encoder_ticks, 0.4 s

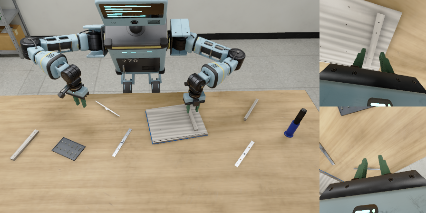R joints 146 66 -111 124 -81 86 82, 420 -306 914, 0 0 -100, -43 -90 0, 32. L joints 106 67 -79 125 83 -91 -113, 421 304 842, 1 0 -100, -16 99 0, 41. Torso joints 351. Base. Camera 1350 79 1871, -68 3 -73, 4 100 0
3705,2796,784,3462,1129,3025,2980,32,3252,2808,1154,3470,2992,1012,761,41,351,0,0,2048

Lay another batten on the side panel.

3698,2813,783,3438,1120,3029,2936,44,3253,2807,1154,3470,2992,1012,762,41,351,0,0,2048
